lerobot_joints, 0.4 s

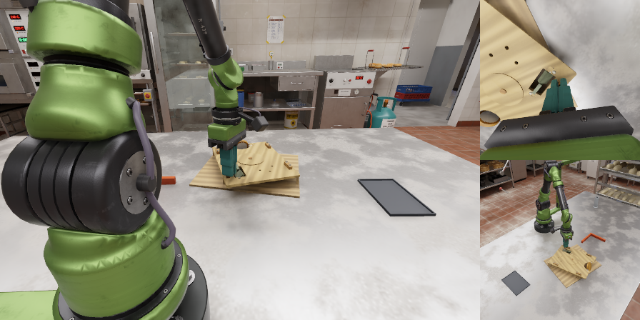R joints 11 18 -9 124 -6 44 -96, 315 -108 58, 0 0 -100, -88 48 0, 5. Camera -174 -122 314, 90 -2 -43, -3 -100 -1
{"j1.pos": 10.6, "j2.pos": 17.9, "j3.pos": -9.4, "j4.pos": 124.4, "j5.pos": -6.5, "j6.pos": 44.1, "j7.pos": -96.2, "grip.pos": 5}

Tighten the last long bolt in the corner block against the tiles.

{"j1.pos": 3.7, "j2.pos": 17.7, "j3.pos": -16.6, "j4.pos": 125.3, "j5.pos": -3.5, "j6.pos": 44.0, "j7.pos": -62.7, "grip.pos": 7}
